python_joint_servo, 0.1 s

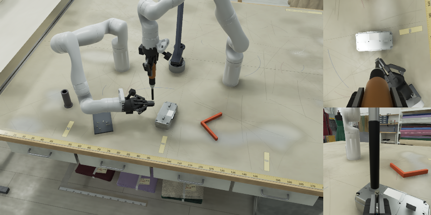R joints -17 71 -25 92 -45 73 -30, 427 -67 101, -42 89 -19, 90 43 0, 2. L joints 55 30 15 65 -7 86 -121, 416 -50 322, 0 0 -100, 98 -19 0, 36. Camera 1592 258 1328, -68 -15 -72, -21 98 -1
right.servo_j([-0.297, 1.234, -0.445, 1.609, -0.786, 1.266, -0.531])
right.gripper.move(0.002)
left.servo_j([0.962, 0.515, 0.266, 1.133, -0.129, 1.508, -2.103])
left.gripper.move(0.036)

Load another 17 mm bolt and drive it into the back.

left.servo_j([0.958, 0.510, 0.267, 1.157, -0.128, 1.489, -2.096])
left.gripper.move(0.000)
